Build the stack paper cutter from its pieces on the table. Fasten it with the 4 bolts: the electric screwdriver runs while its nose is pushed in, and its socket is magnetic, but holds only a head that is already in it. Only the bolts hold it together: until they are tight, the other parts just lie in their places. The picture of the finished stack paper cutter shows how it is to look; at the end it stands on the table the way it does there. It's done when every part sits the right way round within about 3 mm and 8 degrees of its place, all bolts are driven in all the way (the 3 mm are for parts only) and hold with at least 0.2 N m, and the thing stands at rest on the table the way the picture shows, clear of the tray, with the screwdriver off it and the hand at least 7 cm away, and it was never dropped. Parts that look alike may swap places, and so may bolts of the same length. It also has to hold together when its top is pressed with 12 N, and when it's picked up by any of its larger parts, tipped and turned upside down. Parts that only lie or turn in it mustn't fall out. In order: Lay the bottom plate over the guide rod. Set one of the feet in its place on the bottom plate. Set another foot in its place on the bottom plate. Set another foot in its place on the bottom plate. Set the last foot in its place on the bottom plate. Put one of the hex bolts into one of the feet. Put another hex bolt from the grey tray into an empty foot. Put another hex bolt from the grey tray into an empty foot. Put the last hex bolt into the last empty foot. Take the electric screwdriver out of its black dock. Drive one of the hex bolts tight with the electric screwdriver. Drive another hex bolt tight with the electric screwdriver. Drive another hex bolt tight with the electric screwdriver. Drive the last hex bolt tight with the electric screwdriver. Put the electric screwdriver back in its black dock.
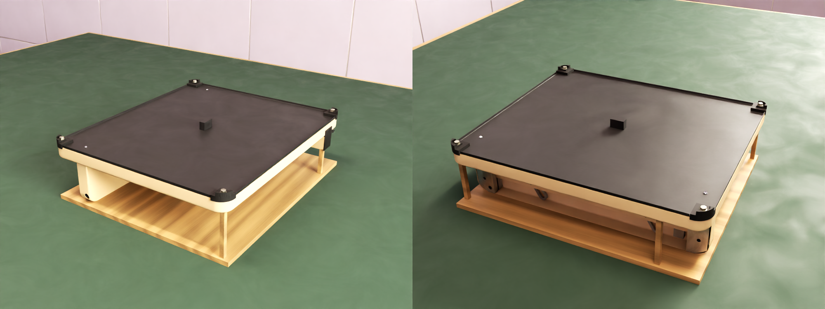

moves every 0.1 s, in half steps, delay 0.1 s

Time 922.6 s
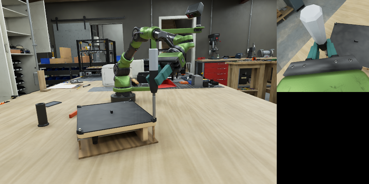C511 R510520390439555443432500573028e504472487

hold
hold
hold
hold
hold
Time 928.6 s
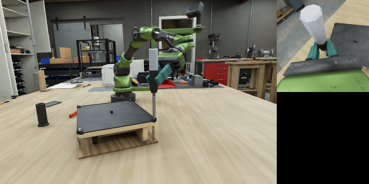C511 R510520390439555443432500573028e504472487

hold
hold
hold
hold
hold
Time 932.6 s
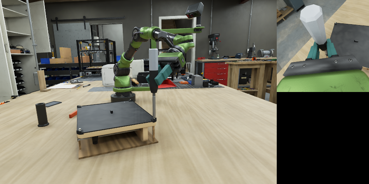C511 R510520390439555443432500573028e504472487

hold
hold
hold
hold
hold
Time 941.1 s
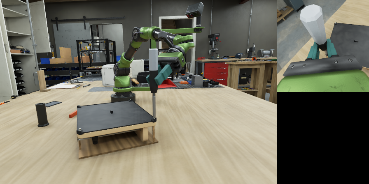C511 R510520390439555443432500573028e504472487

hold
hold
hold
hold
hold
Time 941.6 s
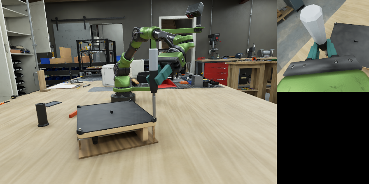C511 R510520390439555443432500573028e504472487

hold
hold
hold
hold
hold
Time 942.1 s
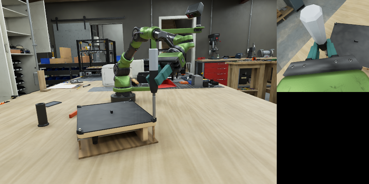C511 R510520390439555443432500573028e504472487

hold
hold
hold
hold
hold
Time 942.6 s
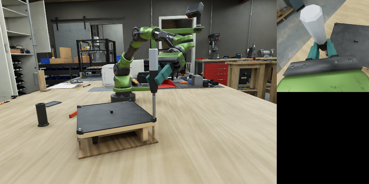C511 R510520390439555443432500573028e504472487

hold
hold
hold
hold
hold
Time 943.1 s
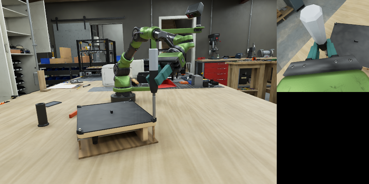C511 R510520390439555443432500573028e504472487

hold
hold
hold
hold
hold
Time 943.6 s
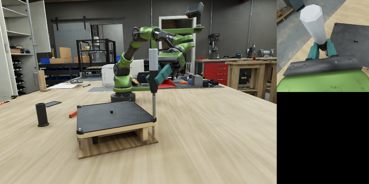C511 R510520390439555443432500573028e504472487

hold
hold
hold
hold
R500506502
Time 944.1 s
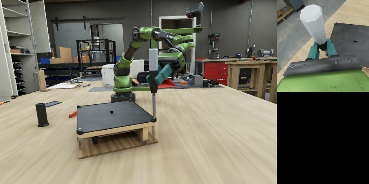C511 R510520390439555443432500573028e504472487

R501506504502500500500
hold
hold
hold
hold
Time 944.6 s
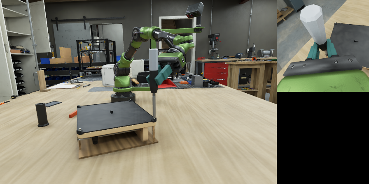C511 R510520390439554442432501573028e504472487

hold
hold
hold
hold
hold
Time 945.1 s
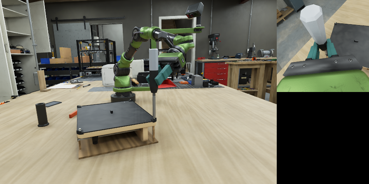C511 R510520390439554442432501573028e504472487

hold
hold
hold
hold
hold
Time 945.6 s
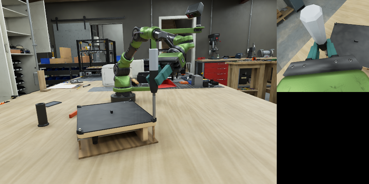C511 R510520390439554442432501573028e504472487

hold
hold
hold
hold
hold
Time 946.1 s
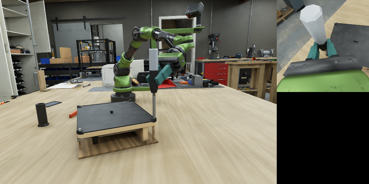C511 R510520390439554442432501573028e504472487

hold
hold
hold
hold
hold
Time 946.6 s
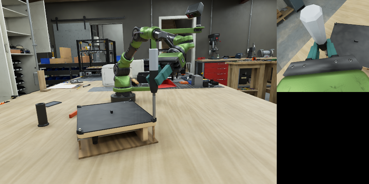C511 R510520390439554442432501573028e504472487

hold
hold
hold
hold
hold
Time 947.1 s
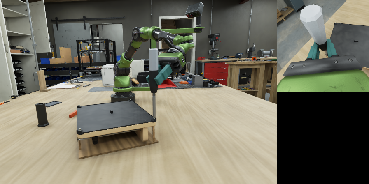C511 R510520390439554442432501573028e504472487

hold
hold
hold
hold
hold
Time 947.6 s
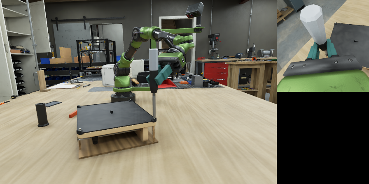C511 R510520390439554442432501573028e504472487

hold
hold
hold
hold
hold
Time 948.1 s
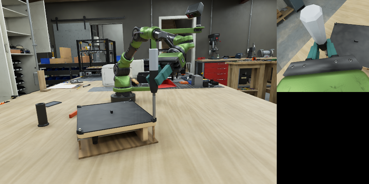C511 R510520390439554442432501573028e504472487

hold
hold
hold
hold
hold
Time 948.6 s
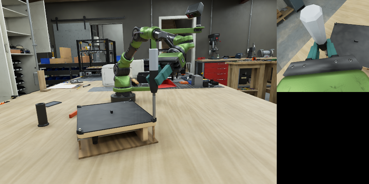C511 R510520390439554442432501573028e504472487

hold
hold
hold
hold
hold
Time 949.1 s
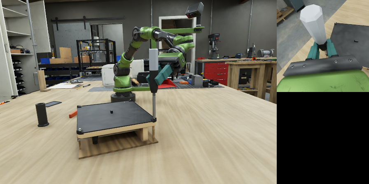C511 R510520390439554442432501573028e504472487

hold
hold
hold
hold
hold
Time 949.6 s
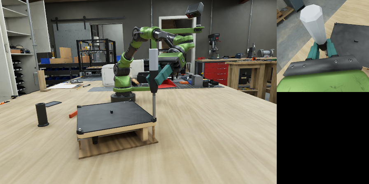C511 R510520390439554442432501573028e504472487

hold
hold
hold
hold
hold
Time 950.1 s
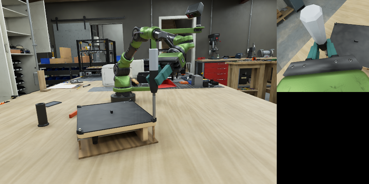C511 R510520390439554442432501573028e504472487

hold
hold
hold
hold
hold
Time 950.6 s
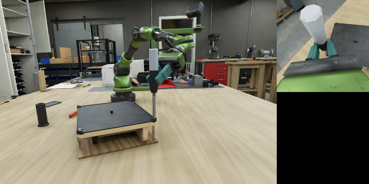C511 R510520390439554442432501573028e504472487

hold
hold
hold
hold
hold
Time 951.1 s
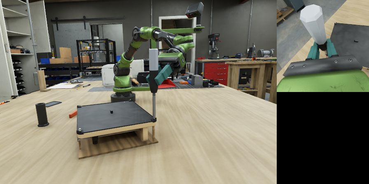C511 R510520390439554442432501573028e504472487

hold
hold
R501506504
R501506506
hold
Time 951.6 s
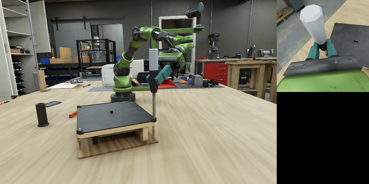C511 R510520391439554442432501573028e504472487

hold
hold
hold
hold
hold
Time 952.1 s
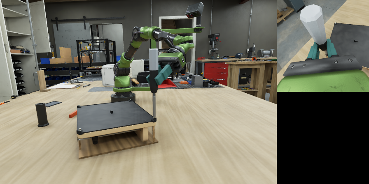C511 R510520391439554442432501573028e504471488

hold
hold
hold
hold
hold
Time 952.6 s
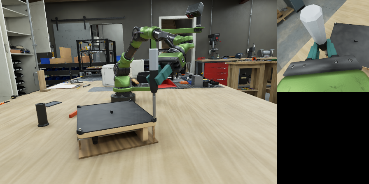C511 R510520391439554442432501573028e504471488

hold
hold
hold
hold
hold
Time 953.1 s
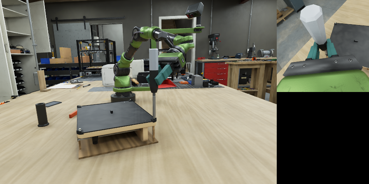C511 R510520391439554442432501573028e504471487

hold
hold
hold
hold
hold
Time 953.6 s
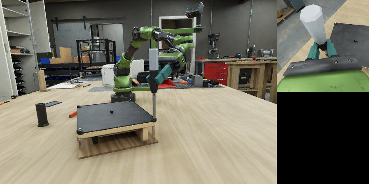C511 R510520391439554442432501573028e504471487

hold
hold
hold
hold
hold
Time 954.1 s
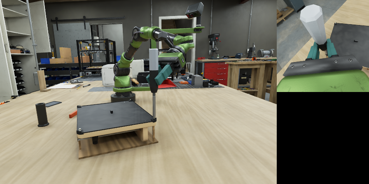C511 R510520391439554442432501573028e504471487

hold
hold
hold
hold
hold
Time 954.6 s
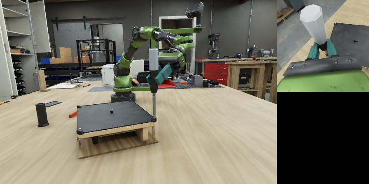C511 R510520391439554442432501573028e504471487

hold
hold
hold
hold
hold
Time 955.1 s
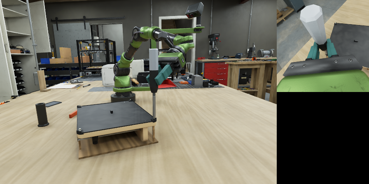C511 R510520391439554442432501573028e504471487

hold
hold
hold
hold
hold
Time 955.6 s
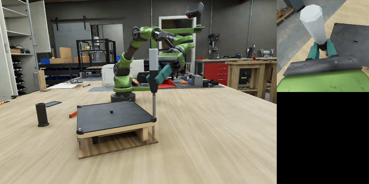C511 R510520391439554442432501573028e504471487

hold
hold
hold
hold
hold
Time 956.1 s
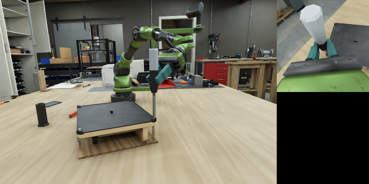C511 R510520391439554442432501573028e504471487

hold
hold
hold
hold
hold
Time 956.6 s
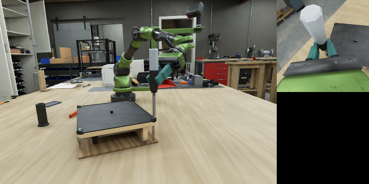C511 R510520391439554442432500573028e504472487

hold
hold
hold
hold
hold
